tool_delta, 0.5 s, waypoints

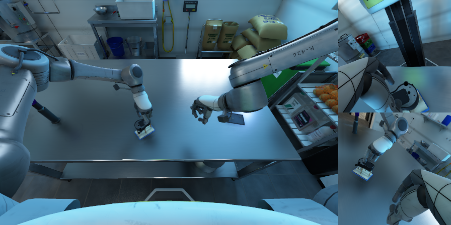R 128 454 318, -10 99 -4, -61 -3 79, 0, tips 18 39 122, 19 62 124, 6 47 80, -11 43 72. L -142 543 372, -14 98 -13, -61 2 79, 22, tips 15 -24 122, 17 -78 124, 7 -47 80, -11 -44 71. Base. Head 0 52. Camera 655, 0 79 61, 100 0 0

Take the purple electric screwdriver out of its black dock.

R500500500500500500500t500501500i500500500m500500500r500500500 L500500498500500500525t496519511i503477512m498485536r500500500 B500500500
